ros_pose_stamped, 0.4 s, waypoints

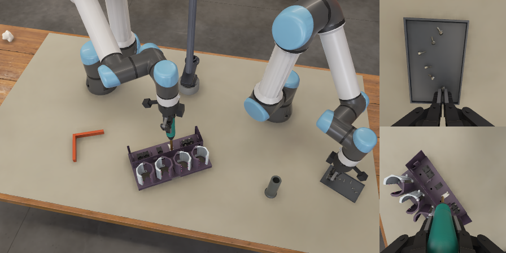R 380 3 964, -1 0 -100, -100 8 1, 36. L 377 651 789, -3 -6 -100, 90 -43 0, 3. Camera 1122 219 2011, -58 -11 -81, -19 98 0
right_pose: {position: {x: 0.3798, y: 0.0028, z: 0.9639}, orientation: {x: 0.677, y: -0.736, z: -0.005, w: 0.004}}
right_gripper: {position: 0.0357}
left_pose: {position: {x: 0.3774, y: 0.6510, z: 0.7887}, orientation: {x: 0.846, y: 0.533, z: -0.027, w: 0.019}}
left_gripper: {position: 0.0026}

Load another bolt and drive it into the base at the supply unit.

right_pose: {position: {x: 0.3794, y: 0.0027, z: 0.9604}, orientation: {x: 0.677, y: -0.736, z: -0.007, w: 0.002}}
right_gripper: {position: 0.0263}
left_pose: {position: {x: 0.3775, y: 0.6509, z: 0.7874}, orientation: {x: 0.846, y: 0.533, z: -0.028, w: 0.019}}
